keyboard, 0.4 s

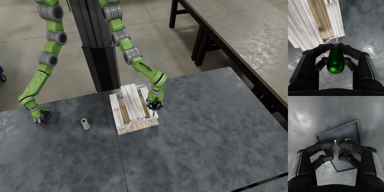R -754 1146 675, 5 100 -2, 26 1 97, 11, tips 19 -14 131, 18 14 131, -18 13 131, -18 -13 131. L 69 902 631, -4 100 -2, 100 4 0, 8, tips 20 11 142, 18 -13 143, -18 -11 142, -18 13 143. Base. Camera 1909, 0 78 62, 100 0 0

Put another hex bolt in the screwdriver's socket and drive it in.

R> d1 f6 L> x8
